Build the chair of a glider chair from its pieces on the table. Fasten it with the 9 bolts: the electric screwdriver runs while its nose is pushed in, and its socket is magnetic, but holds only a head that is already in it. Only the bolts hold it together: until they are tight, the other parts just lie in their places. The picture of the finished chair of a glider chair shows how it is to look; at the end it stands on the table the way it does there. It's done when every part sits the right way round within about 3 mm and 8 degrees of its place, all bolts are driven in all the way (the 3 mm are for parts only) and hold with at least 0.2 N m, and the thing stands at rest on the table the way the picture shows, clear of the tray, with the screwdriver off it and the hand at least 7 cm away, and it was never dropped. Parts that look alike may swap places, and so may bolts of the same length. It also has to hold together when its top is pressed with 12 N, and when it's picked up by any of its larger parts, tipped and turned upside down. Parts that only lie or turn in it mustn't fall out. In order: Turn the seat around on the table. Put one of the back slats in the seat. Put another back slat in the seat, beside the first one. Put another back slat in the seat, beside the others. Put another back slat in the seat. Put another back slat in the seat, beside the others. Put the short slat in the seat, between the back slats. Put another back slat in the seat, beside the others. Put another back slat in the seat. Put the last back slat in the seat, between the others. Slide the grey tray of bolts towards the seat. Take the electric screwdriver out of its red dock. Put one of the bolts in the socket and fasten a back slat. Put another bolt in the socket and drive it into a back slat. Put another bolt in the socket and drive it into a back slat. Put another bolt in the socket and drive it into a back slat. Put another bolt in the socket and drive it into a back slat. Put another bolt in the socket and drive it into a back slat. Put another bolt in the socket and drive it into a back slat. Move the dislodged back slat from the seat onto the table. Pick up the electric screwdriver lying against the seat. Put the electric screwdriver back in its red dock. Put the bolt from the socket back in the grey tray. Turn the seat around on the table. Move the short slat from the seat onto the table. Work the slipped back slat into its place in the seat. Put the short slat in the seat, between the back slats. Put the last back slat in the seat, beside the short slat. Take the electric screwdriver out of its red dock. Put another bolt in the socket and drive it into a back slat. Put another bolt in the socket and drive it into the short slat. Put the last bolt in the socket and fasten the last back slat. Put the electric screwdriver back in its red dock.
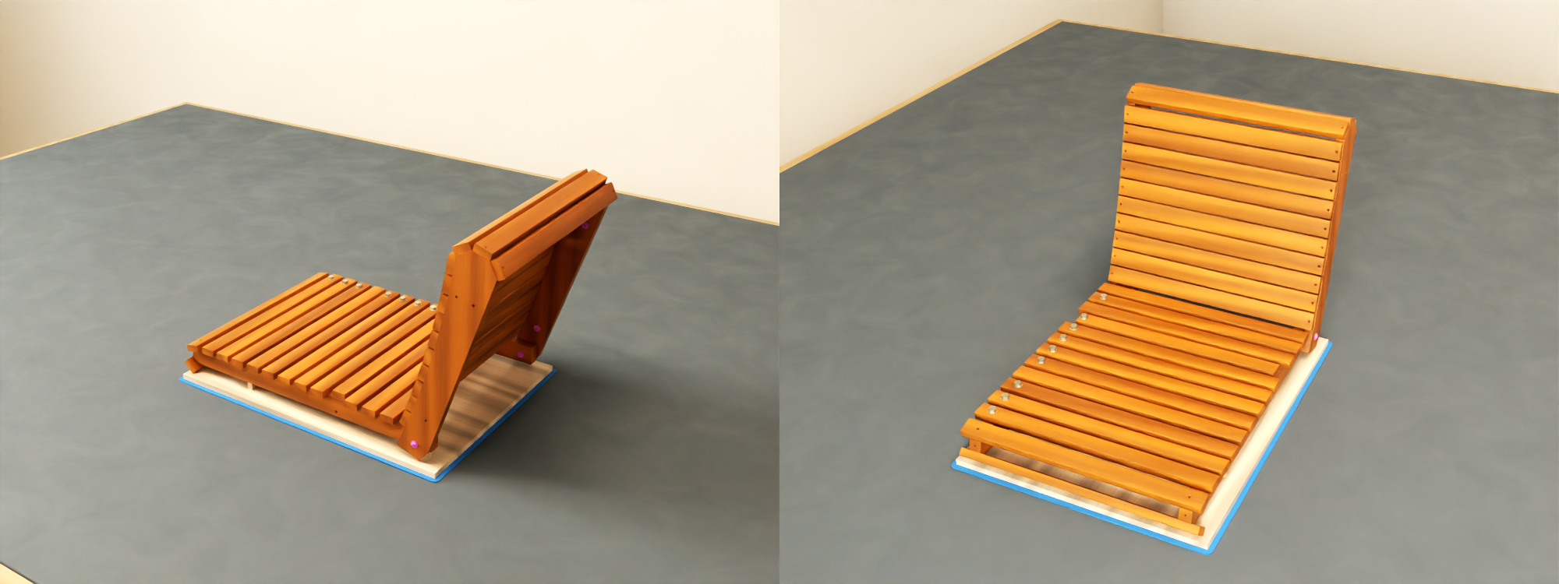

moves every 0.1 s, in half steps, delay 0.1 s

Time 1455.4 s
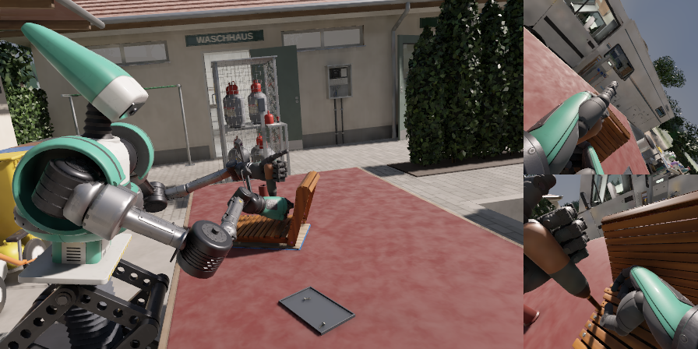C513 R508603546505557582600500494013t517527606i518567608m507543575r490540566l478539559e465579424 L511565539530497405405499470000t566405579i522449571m505451573r488454573l471454573e392589577

hold
L503504488
hold
hold
